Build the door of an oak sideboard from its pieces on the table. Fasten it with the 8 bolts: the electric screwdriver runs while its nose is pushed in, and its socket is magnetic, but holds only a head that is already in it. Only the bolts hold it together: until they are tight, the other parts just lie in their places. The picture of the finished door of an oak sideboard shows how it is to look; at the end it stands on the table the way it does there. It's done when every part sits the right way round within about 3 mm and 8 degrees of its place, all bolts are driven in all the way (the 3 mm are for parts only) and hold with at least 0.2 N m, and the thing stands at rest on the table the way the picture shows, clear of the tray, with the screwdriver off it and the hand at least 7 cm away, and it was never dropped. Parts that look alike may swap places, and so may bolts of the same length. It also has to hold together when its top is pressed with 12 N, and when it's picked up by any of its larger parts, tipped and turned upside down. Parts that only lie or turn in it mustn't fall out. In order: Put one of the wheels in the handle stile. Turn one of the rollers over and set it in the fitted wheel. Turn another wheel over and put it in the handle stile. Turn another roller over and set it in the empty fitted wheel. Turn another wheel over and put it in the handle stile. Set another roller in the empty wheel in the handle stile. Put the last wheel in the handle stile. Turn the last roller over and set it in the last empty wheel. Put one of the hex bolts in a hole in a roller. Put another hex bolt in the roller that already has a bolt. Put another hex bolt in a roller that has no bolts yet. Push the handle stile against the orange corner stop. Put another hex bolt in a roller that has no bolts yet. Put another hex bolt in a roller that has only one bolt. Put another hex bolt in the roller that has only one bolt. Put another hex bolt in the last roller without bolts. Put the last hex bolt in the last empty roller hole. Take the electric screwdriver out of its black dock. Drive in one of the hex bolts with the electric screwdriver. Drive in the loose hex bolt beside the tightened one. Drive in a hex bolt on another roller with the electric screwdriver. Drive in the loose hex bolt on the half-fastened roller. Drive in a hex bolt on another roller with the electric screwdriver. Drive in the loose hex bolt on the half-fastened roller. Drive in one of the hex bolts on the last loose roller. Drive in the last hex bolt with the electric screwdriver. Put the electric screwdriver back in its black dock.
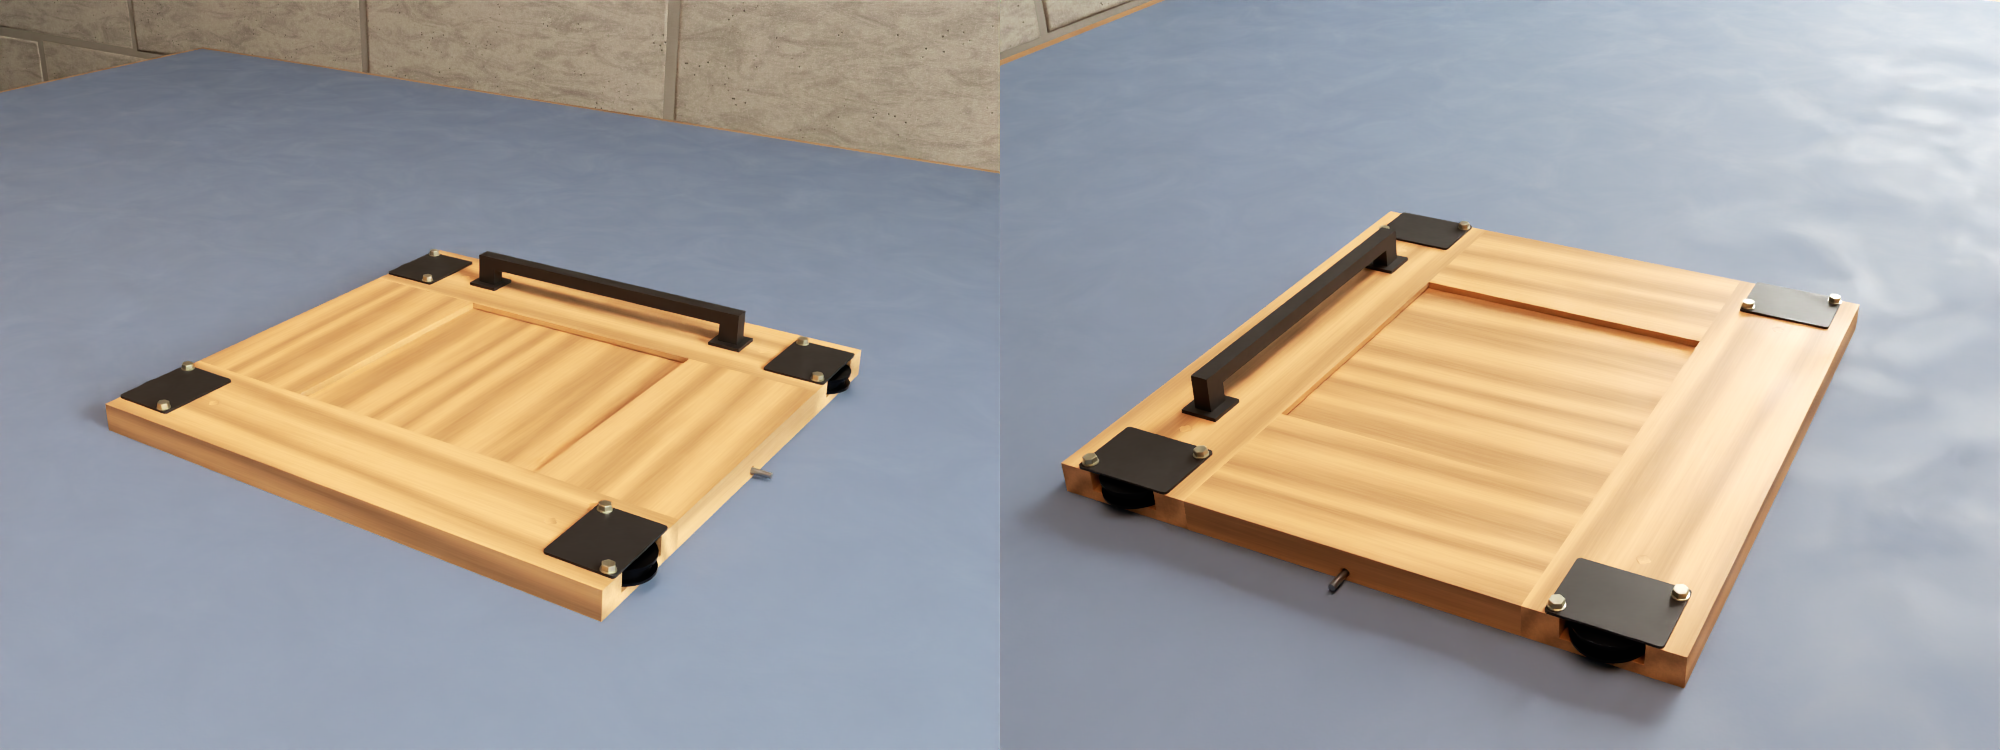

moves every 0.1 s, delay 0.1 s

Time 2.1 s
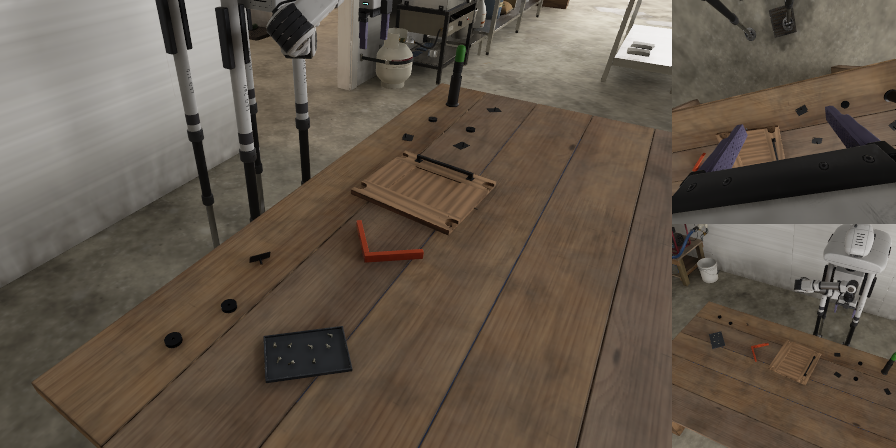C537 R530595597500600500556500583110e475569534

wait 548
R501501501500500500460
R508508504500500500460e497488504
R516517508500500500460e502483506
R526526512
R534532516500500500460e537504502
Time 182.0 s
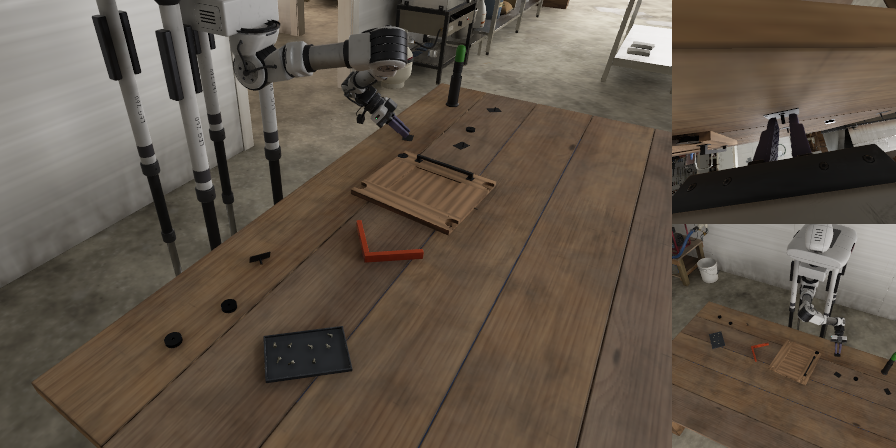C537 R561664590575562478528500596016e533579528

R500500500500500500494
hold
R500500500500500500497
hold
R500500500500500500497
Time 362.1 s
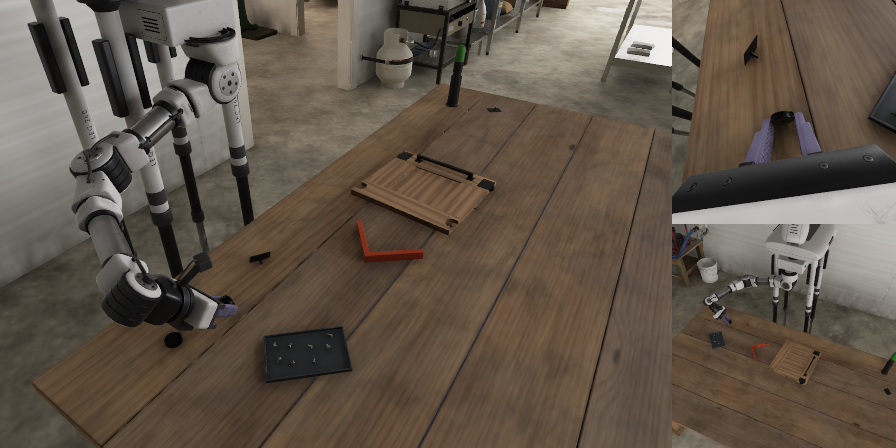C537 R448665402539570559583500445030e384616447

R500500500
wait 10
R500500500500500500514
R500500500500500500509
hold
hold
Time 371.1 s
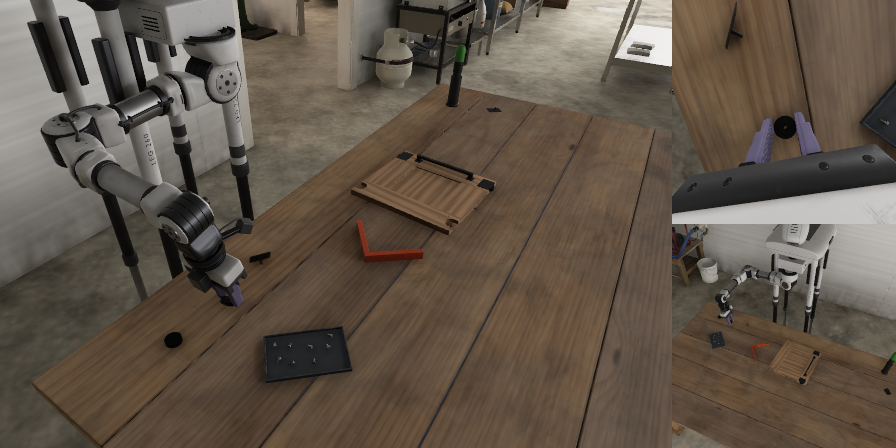C537 R450663405517595525583499444030e374603451

R500501500516500490500
R500502500516500489500
R500503500515500489500
R500503499514500491500
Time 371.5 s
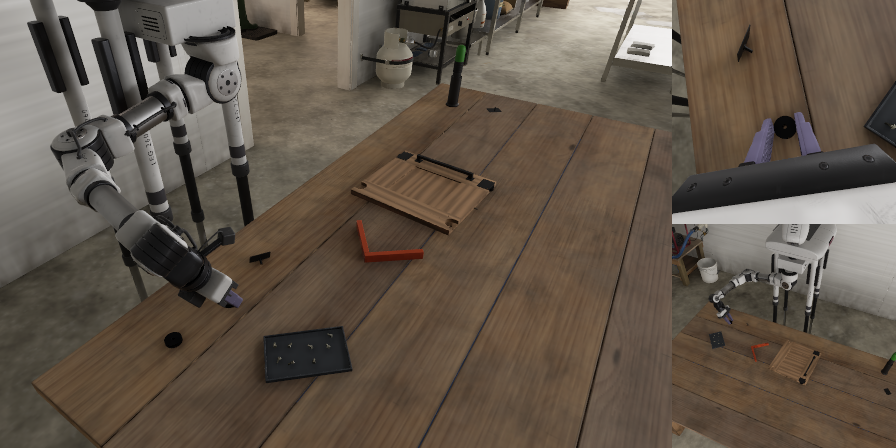C537 R450663405531584545583500444030e377610450

R500504499512500493500
R500503499509500495500
R500502500506500496500
hold
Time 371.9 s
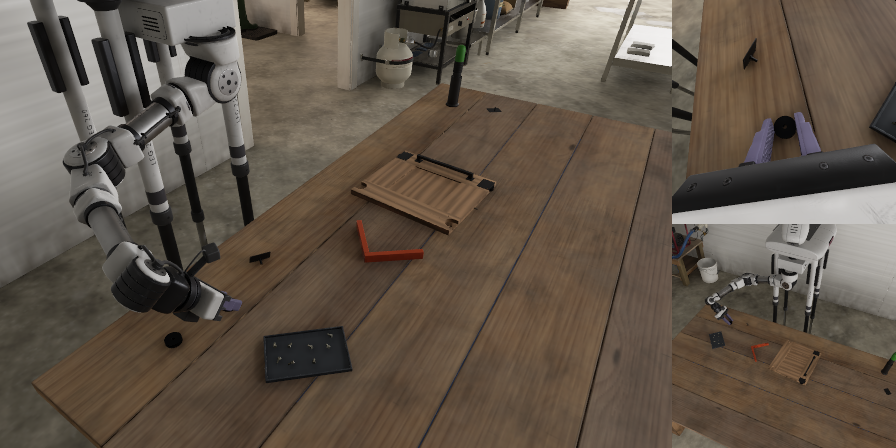C537 R450664404539572557583500444030e381615448

R500501500501500499500
hold
hold
hold
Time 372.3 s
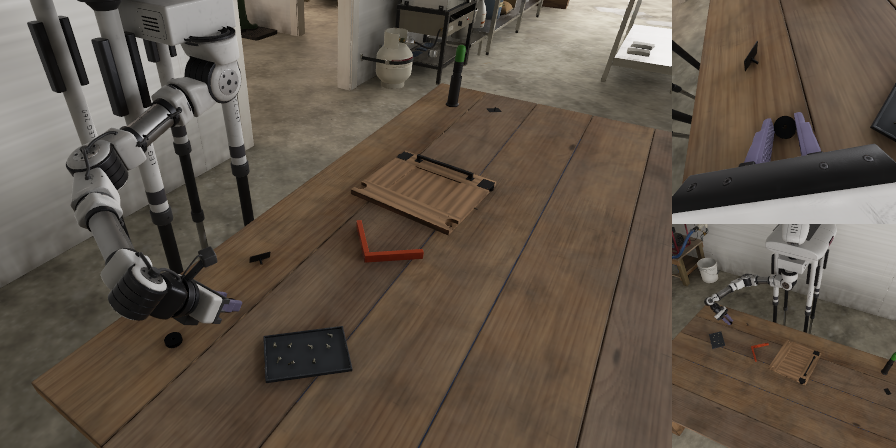C537 R450665405540571559583500444030e382615448

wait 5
R500501500
R500503500
R500504500
R500503500
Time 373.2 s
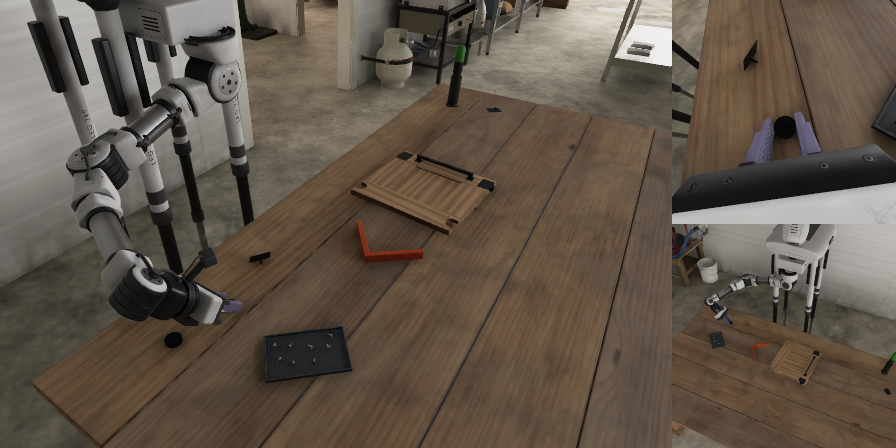C537 R450665405540570559583500444030e382615448

R500500500
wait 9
R500500500500500500515
R500500500500500500512
hold
hold
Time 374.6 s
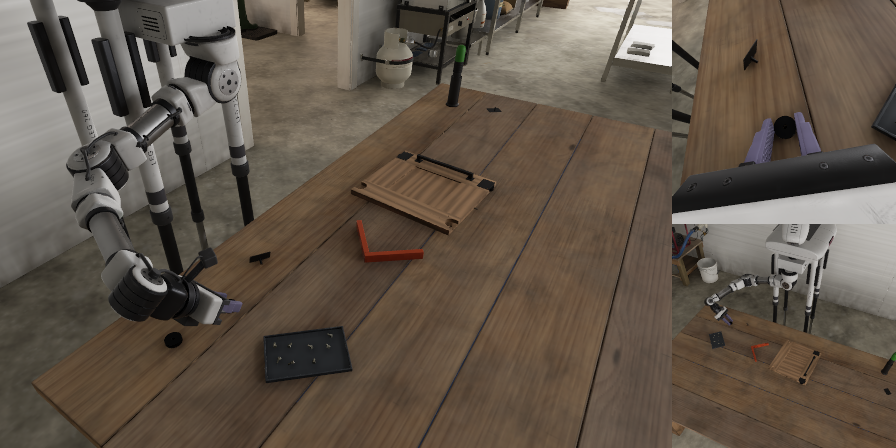C537 R450665405540571559583500444042e382615448

hold
hold
hold
R500498500499500501500
R501496501496500502500
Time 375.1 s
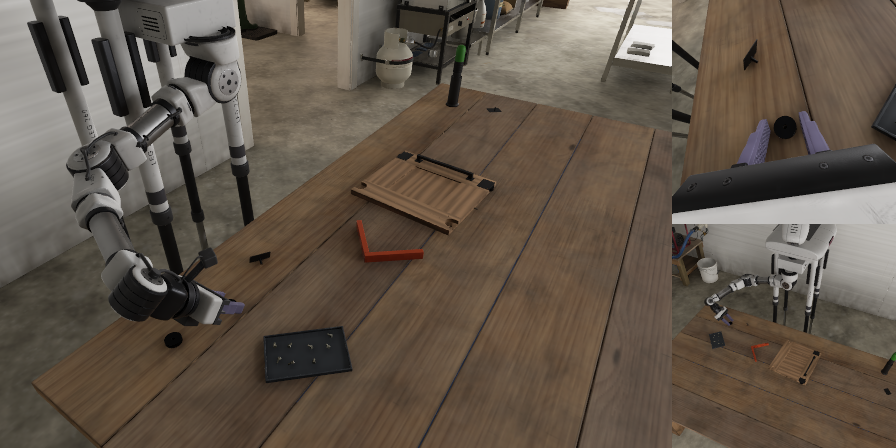C537 R450665405540571559583500444042e382615448

R501495501492500505500
R501496502489500507500
R501496501486500509500
R501496501485500510500
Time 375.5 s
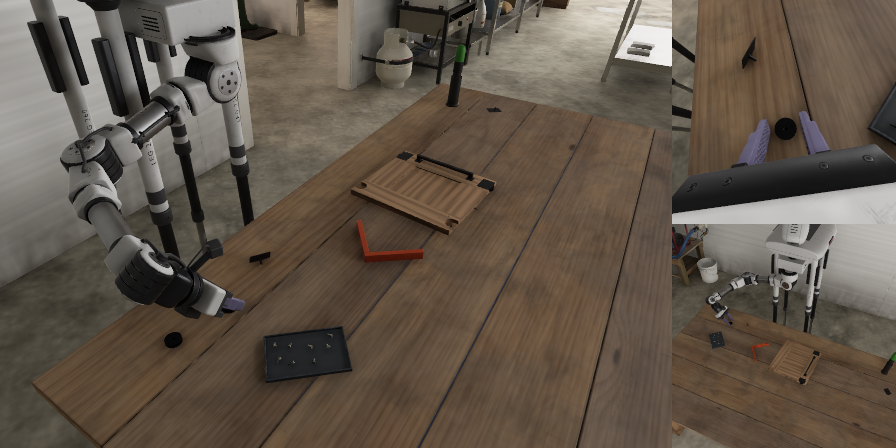C537 R450663405534580549583500444042e377610450

R500496501484500511500
R500497501484500511500
R500497501484500511500
R501497501484500510500
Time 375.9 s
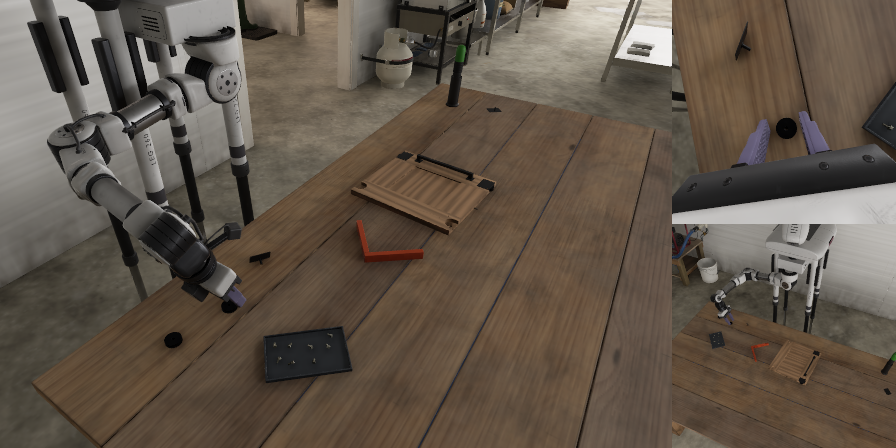C537 R450662405520593530583500444042e374602451

R500497501485500510500
R500497500486500509500
R500497500488500508500
R500498500491500507500
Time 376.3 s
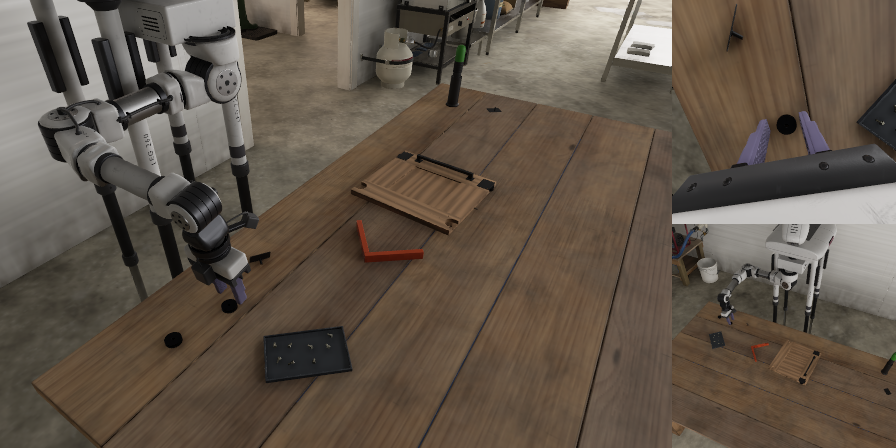C537 R450661406507599509583500444042e372595452

R500498500494500505500
R500499500496500503500
hold
R500500500499500500500
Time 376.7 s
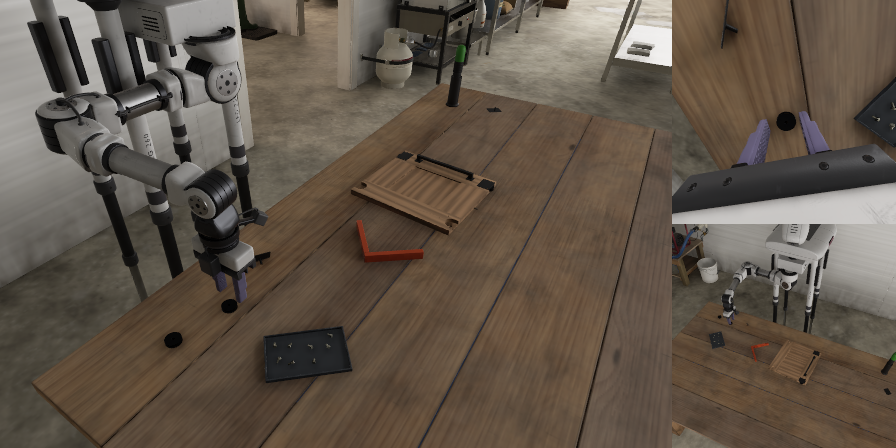C537 R450660406500600501583500444042e373593451

hold
hold
hold
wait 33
R500504500
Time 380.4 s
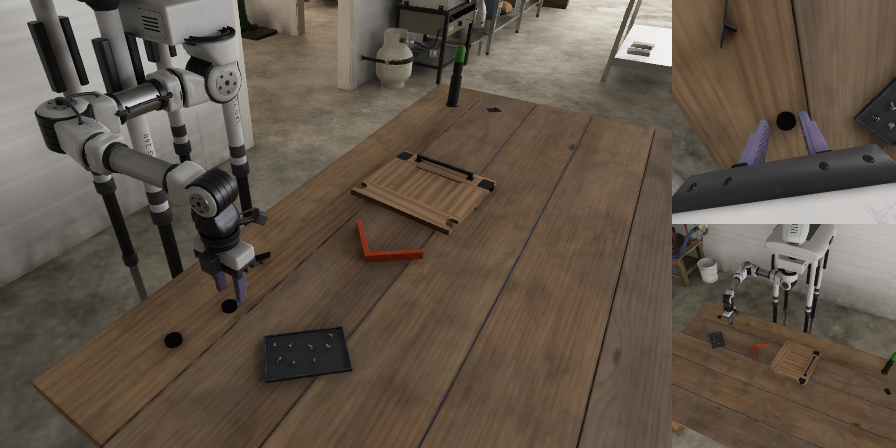C537 R450660406500600500583500444042e373593451

R501511500
R501514500
R501513500
R500509500
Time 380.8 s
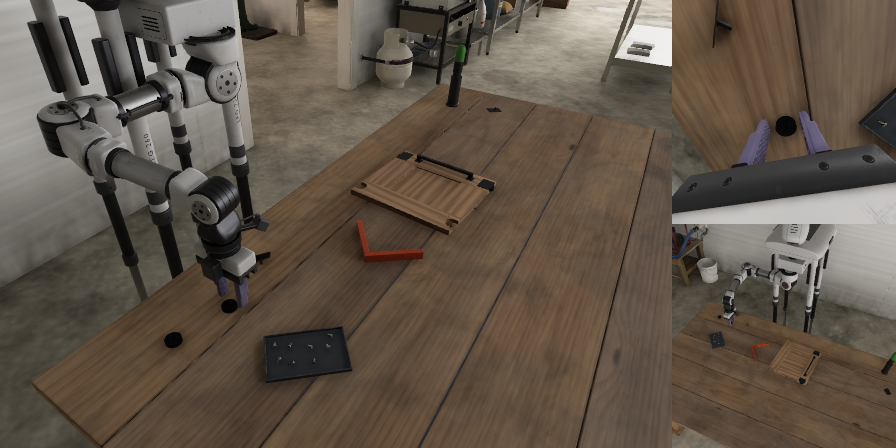C537 R451665406500600501583500444042e373595451

R500507500
R499505500
hold
hold
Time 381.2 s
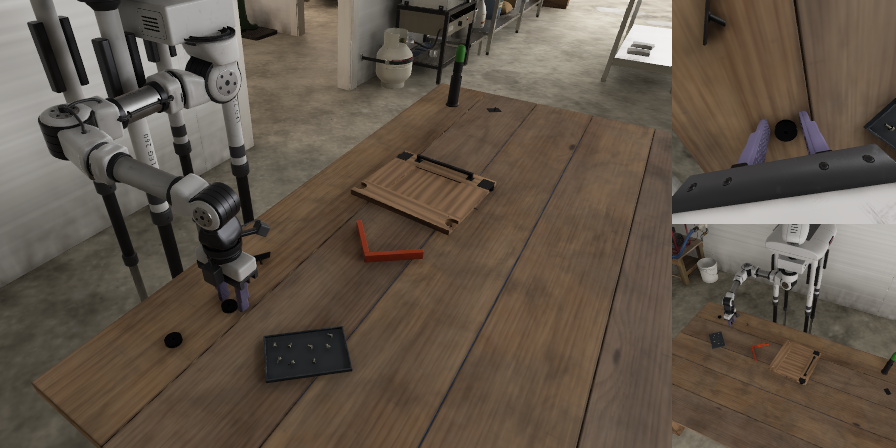C537 R450667406500600501583500444042e373596451

R500500501500500500497
hold
R500500500
hold
R500500500500500500497
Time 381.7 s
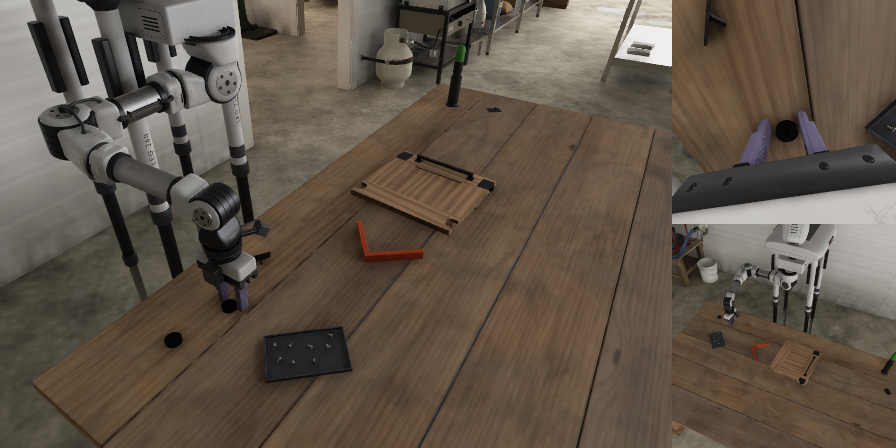C537 R450667406500600500583500444039e373596451

hold
R500500500500500500497
hold
R500500500500500500497
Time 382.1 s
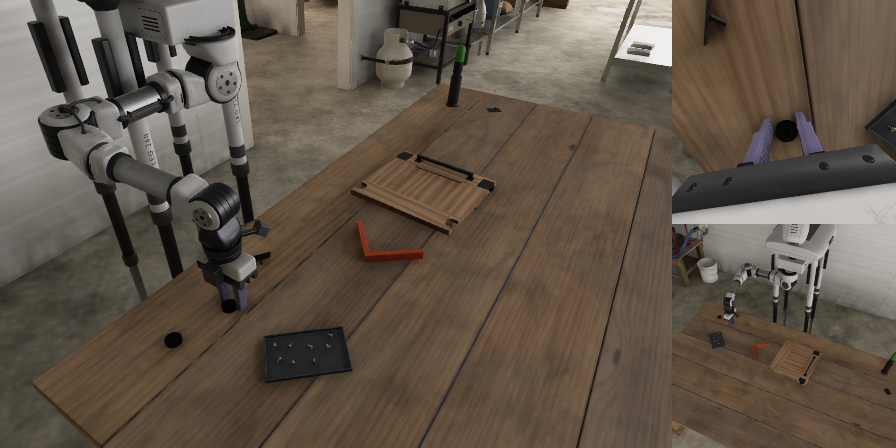C537 R450667406500600500583500444033e373596451

hold
R500500500500500500497
hold
hold
R500500500500500500497
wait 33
R500496500
R500488500
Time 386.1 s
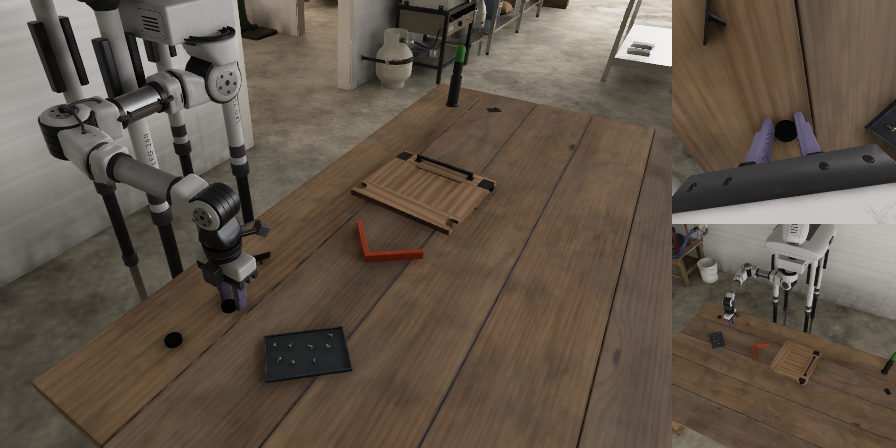C537 R450667406500600501583500444030e373596451

R504481503500502500500
R513479508500505500500
R526479512500510500500
R538482517500514500500
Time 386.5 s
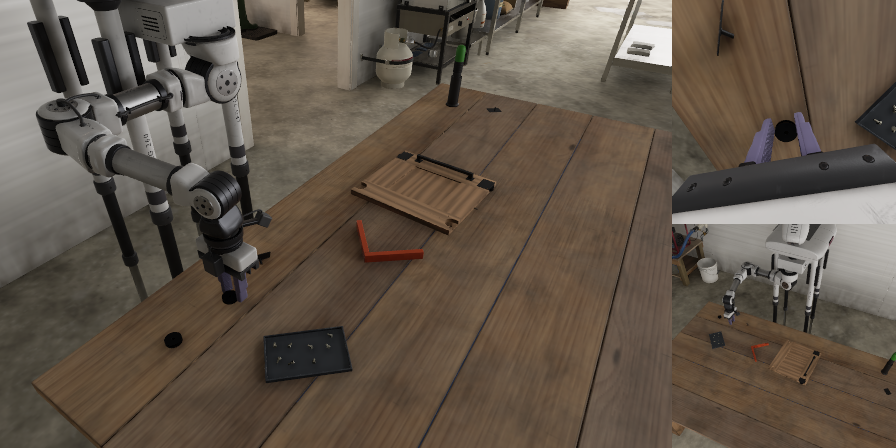C537 R454660408500600500580500440030e375592450

R544483520500517500500
R546485523500518500500
R546487525500519500500
R547489525500519500500
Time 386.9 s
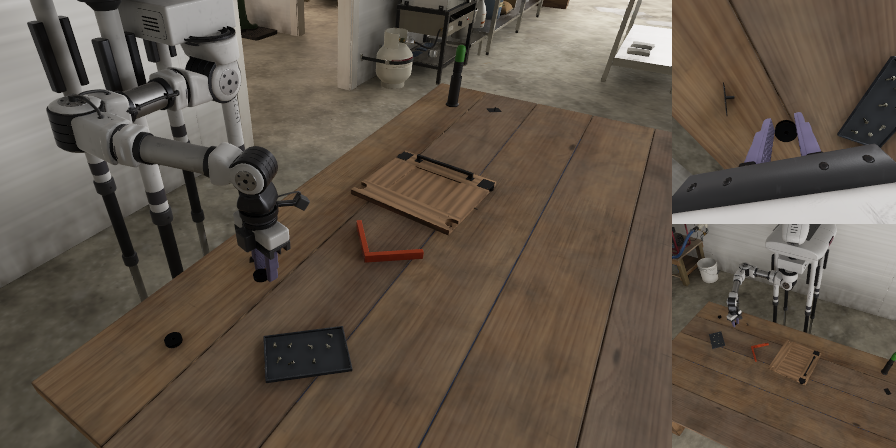C537 R469654415500600500566500425030e384589445

R548490526500519500500
R549493526500519500500
R549495526500519500500e543500487
R549496525500519500500
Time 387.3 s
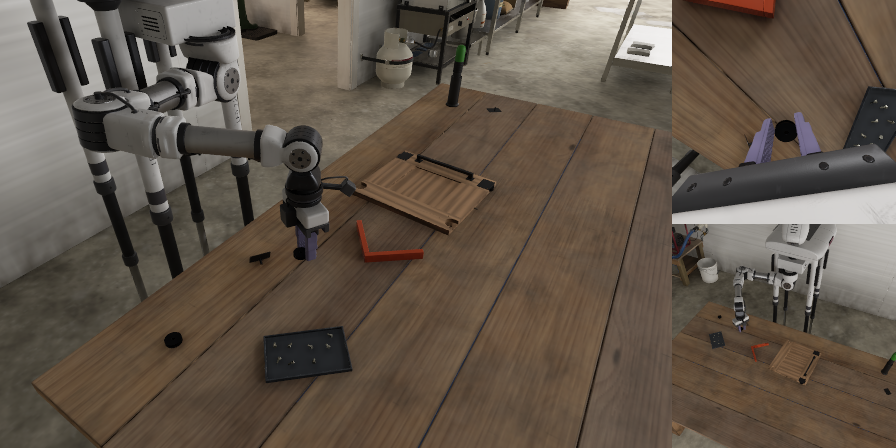C537 R489650426500600500544500410030e400586438

R549497525500519499500
R549498526500519499500
R548499526500519499500
R548499526500519500500
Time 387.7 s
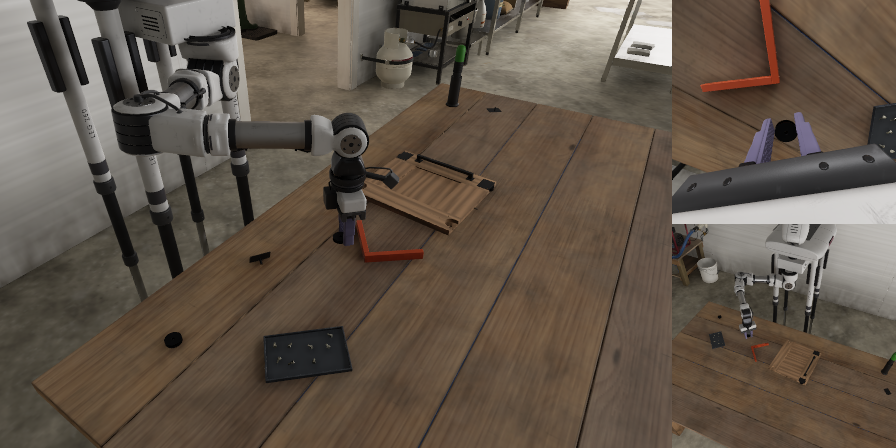C537 R512648437500600500514500401030e424585434

R548500526500519500500
R548501526500519500500
R548502526500519499500
R548501525500519499500
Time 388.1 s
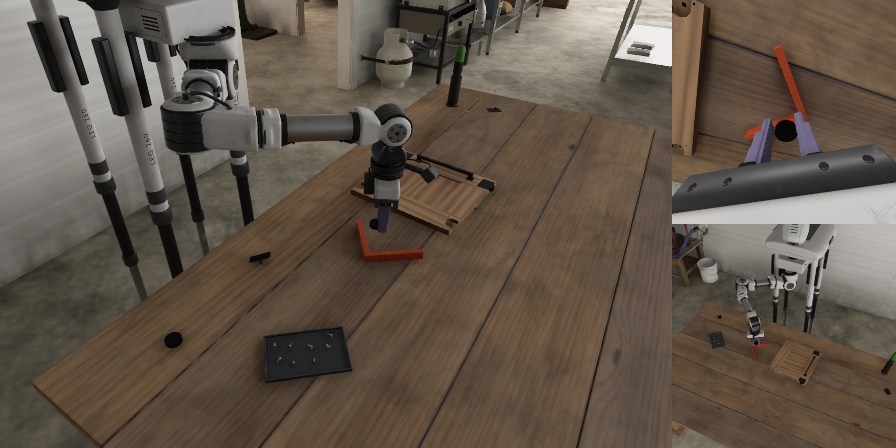C537 R531649448499600500487500401030e445585436

R548500525500519499500
R549500525500519500500
R548500526500519500500
R545500525499518500500
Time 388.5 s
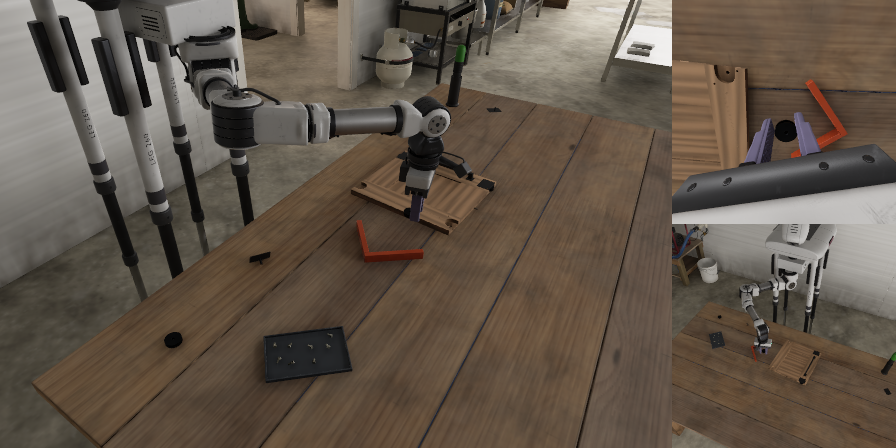C537 R552649458499600501461500408030e466585443

R539500521499516499500
R533500517500513499500
R526501513500510499500
R518501510500507500500
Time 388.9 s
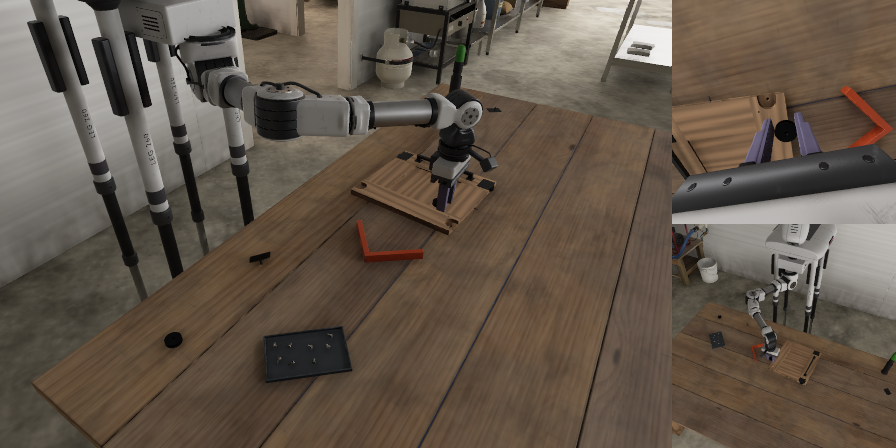C537 R567649466500600500442500419030e479586451

R511500506500504500500
R505500502
hold
hold
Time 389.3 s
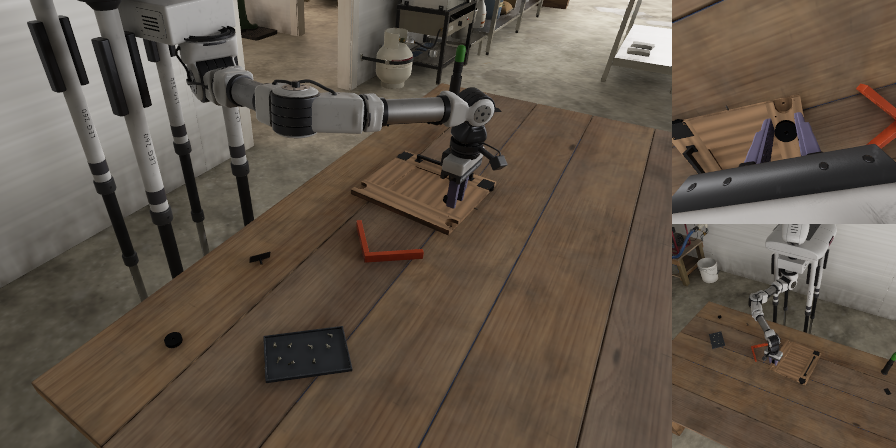C537 R571649468500600500438500422030e482586453

hold
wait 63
R503506498
R508517495
R512526491
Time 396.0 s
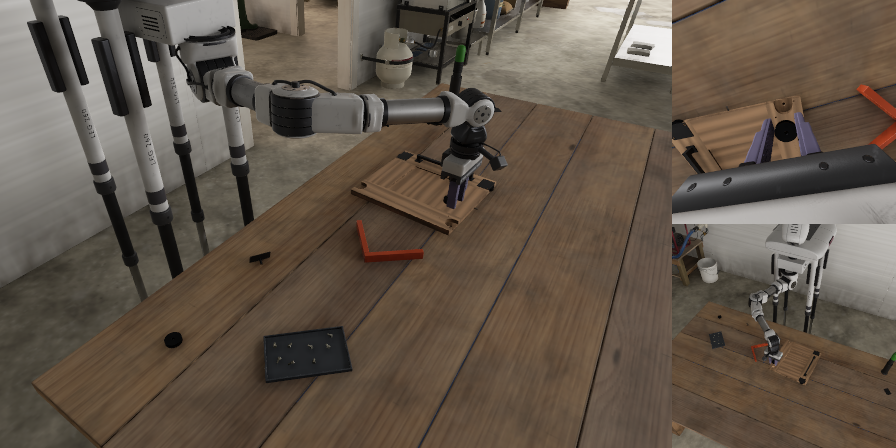C537 R572651468500600500438500422030e483588454

R514531489
R511528491
R505524495
R500516499
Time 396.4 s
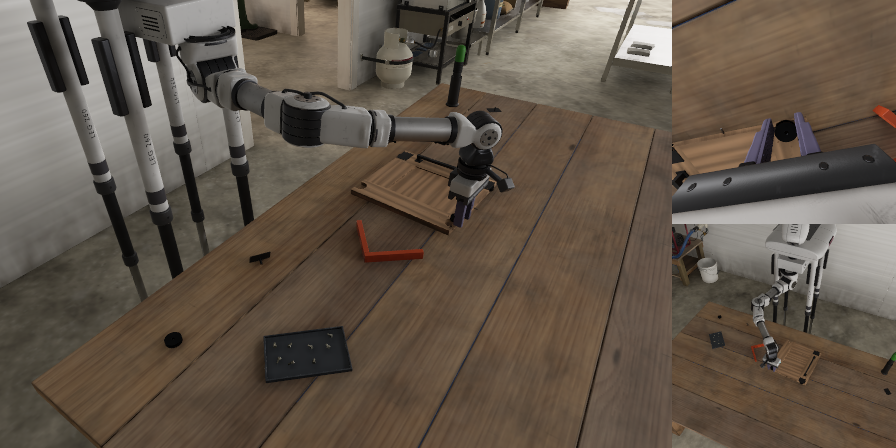C537 R577663464499600500438500422030e487594457

R496509501
R496503502
hold
hold
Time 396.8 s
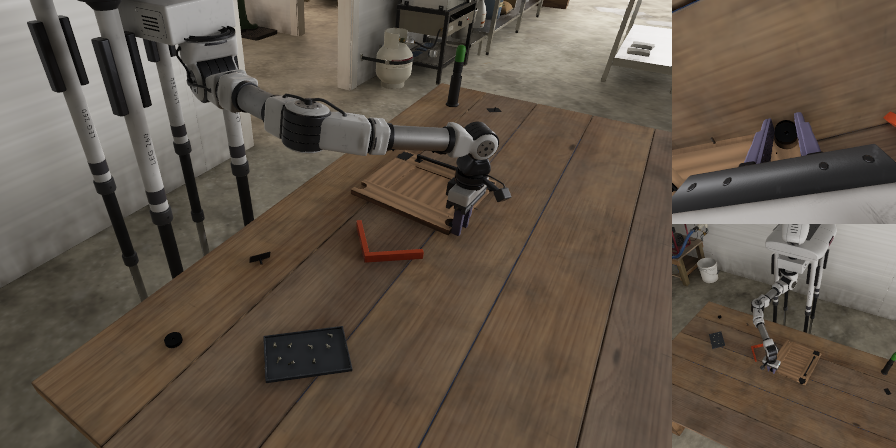C537 R575666464500600500438500422030e486595456

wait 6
R499500500500501500504
hold
hold
hold
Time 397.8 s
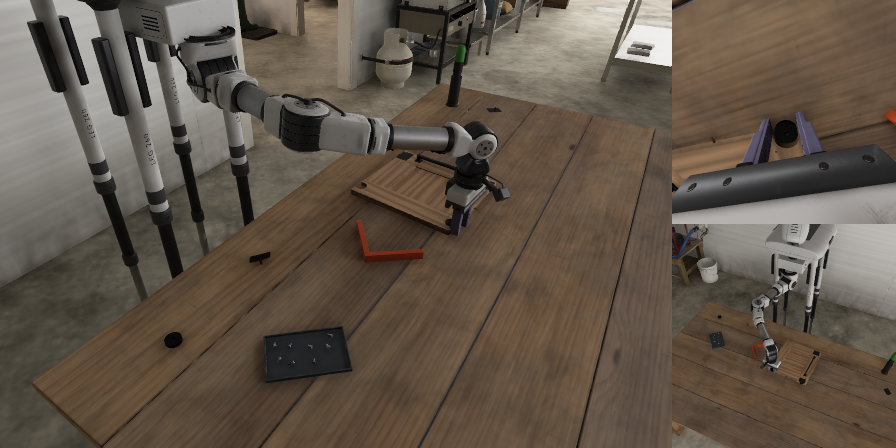C537 R575666465500600500437500422034e486595456

R501500499
R504500498
R506500497
R506500497
R504500497
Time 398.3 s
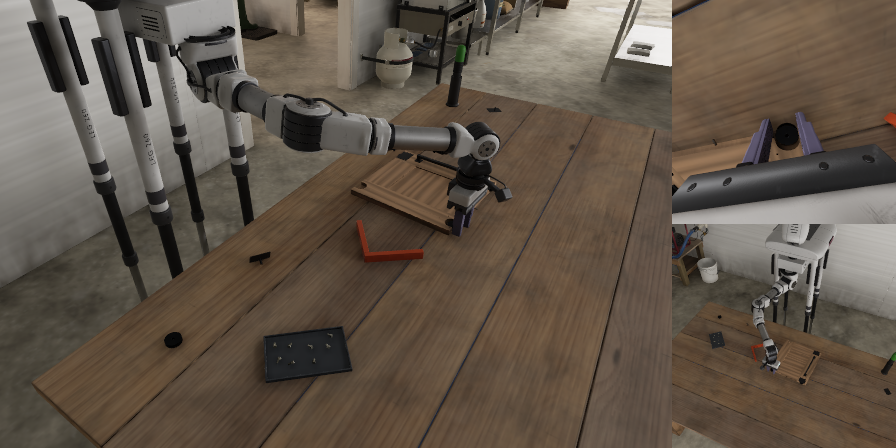C537 R577666464500600500437500422034e488595457

R502500498
hold
hold
R500500500500499500486
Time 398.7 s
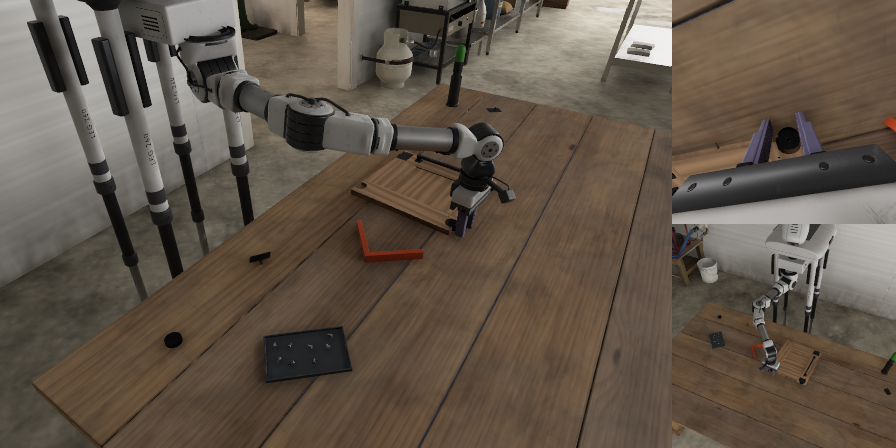C537 R578666463500600500437500422034e488596458

hold
hold
hold
hold
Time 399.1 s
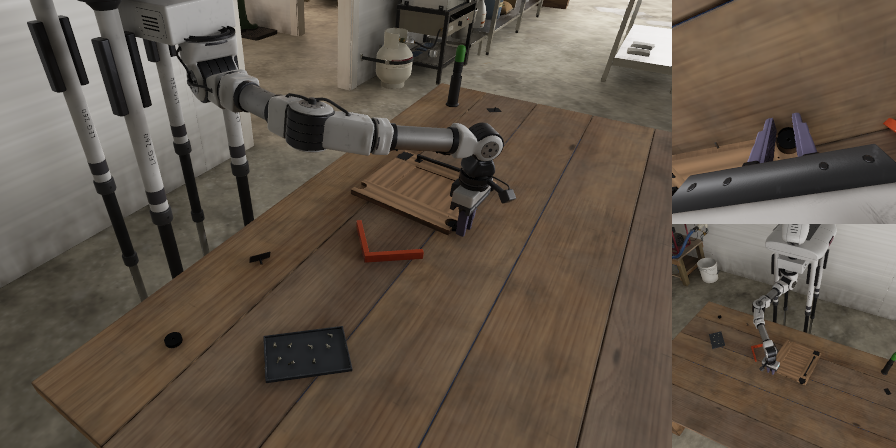C537 R578666463500600500438500422020e488596458

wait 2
R498499502
R497499503
R496499503
R497500502
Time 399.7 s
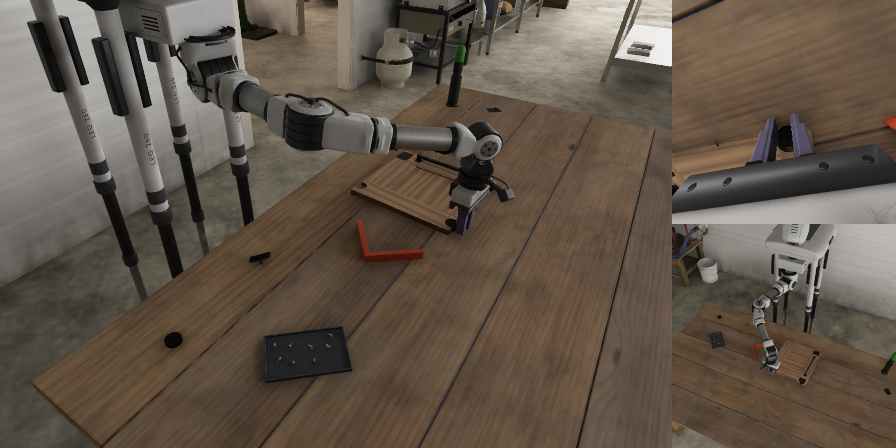C537 R577666464500600500438500422020e487595457

R497500503
R497500503
hold
hold
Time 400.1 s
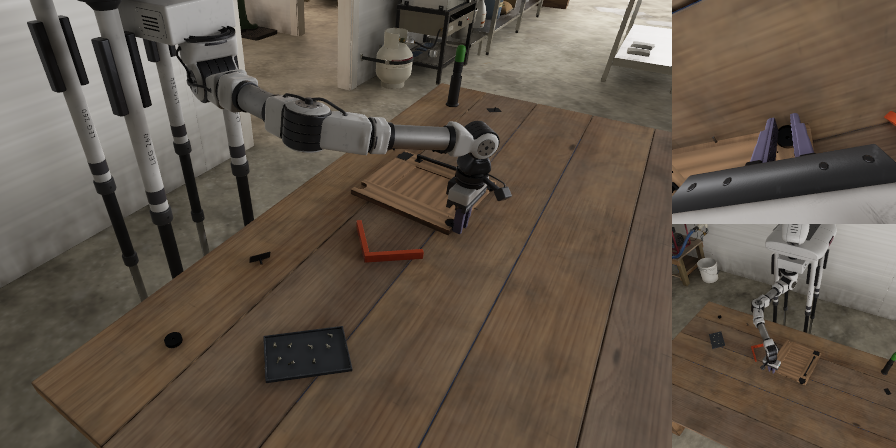C537 R576666465500600500438500422020e486595456

hold
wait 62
R501498499
R503491498
R502485496
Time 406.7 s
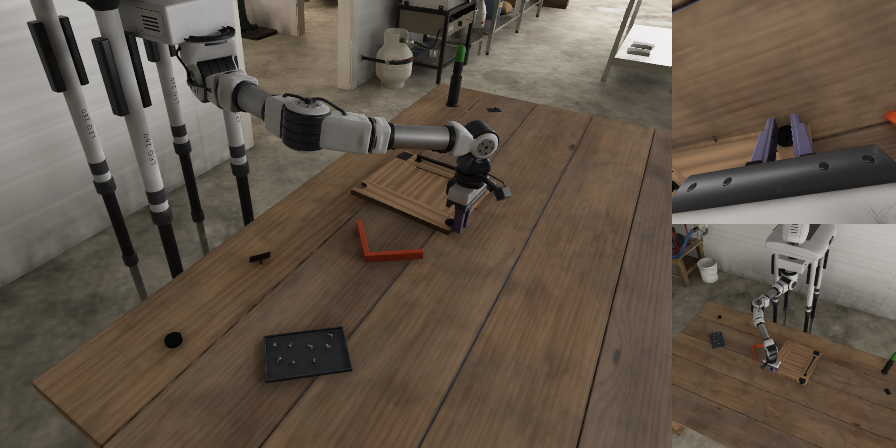C537 R576664464500600500438500422020e487594456

R496483495500497500500
R485483491500492501538
R471483485501484502500
R460484478502479502500
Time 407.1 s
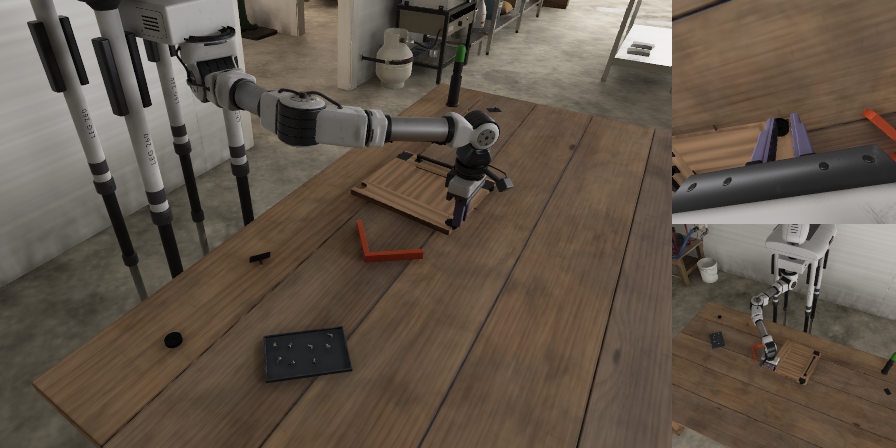C537 R570657461499600500447500415020e482590452

R455487474502475503500
R454489472501474504500
R453489472501473504500e461495480
R452490473501473504500
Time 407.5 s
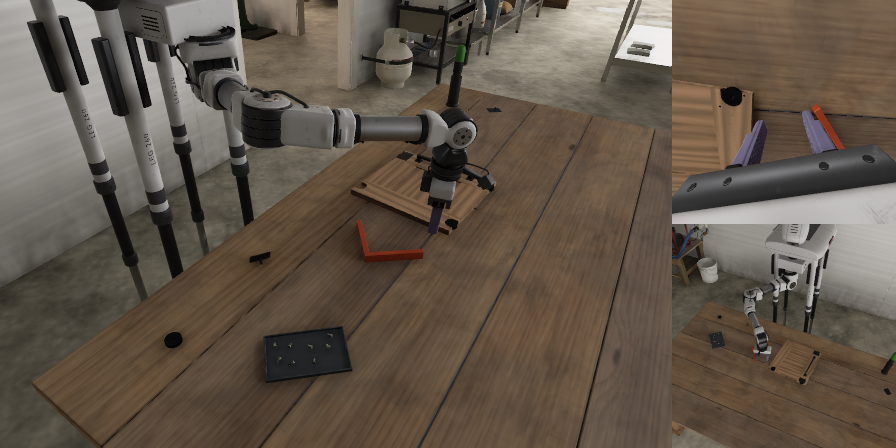C537 R552652450494600501481500402058e465587442

R451493473501473504500
R452494472500473504500
R451496472500473504500
R451496473499473504500
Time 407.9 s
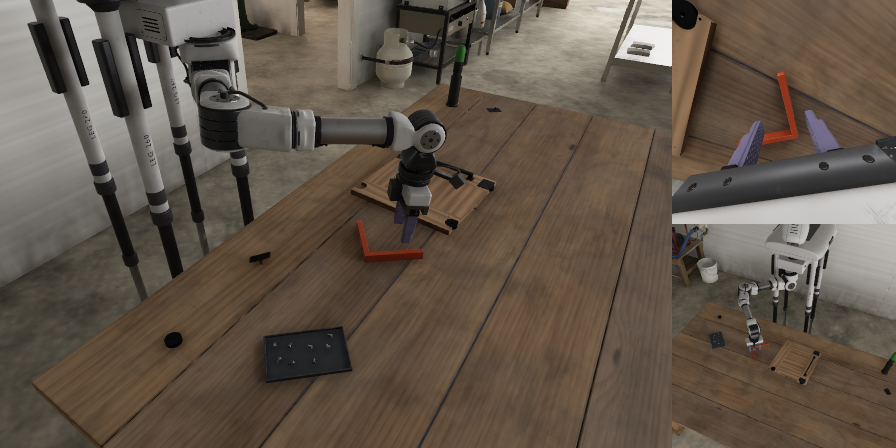C537 R532649439490599498520500402058e448584437

R451497474499474504500
R451497474498474504500
R451498473498473504500
R452499473498473504500
